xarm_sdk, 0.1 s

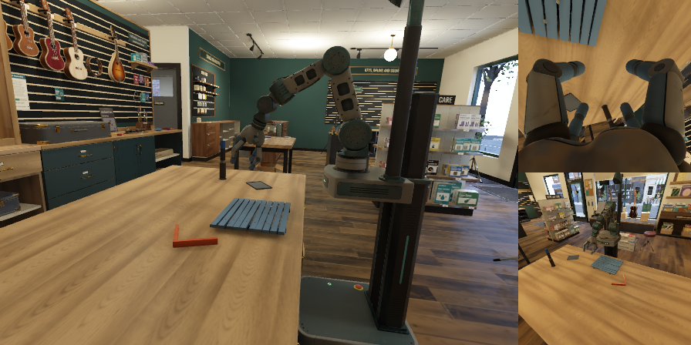R 530 73 202, 40 -20 -89, 77 -46 45, 96, tips 0 -56 157, 60 0 158, 0 59 158, -60 0 158. Base. Camera 289 1224 398, 14 -97 -21, -99 -15 4
arm.set_servo_cartesian([530.2, 72.9, 202.0, 153.4, -1.8, 60.2])
arm.set_gripper_position(507)
arm.move_thumb(0.0, -56.1, 157.3)
arm.move_index(59.6, 0.0, 157.7)
arm.move_middle(0.0, 58.6, 157.6)
arm.move_ring(-59.5, 0.0, 157.7)
base.move(0.0, 0.0, 0.0)

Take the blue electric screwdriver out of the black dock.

arm.set_servo_cartesian([551.0, 51.0, 226.9, 144.9, -7.9, 52.9])
arm.set_gripper_position(479)
arm.move_thumb(0.0, -54.1, 157.3)
arm.move_index(54.6, 0.0, 157.7)
arm.move_middle(0.0, 54.6, 157.6)
arm.move_ring(-54.5, 0.0, 157.7)
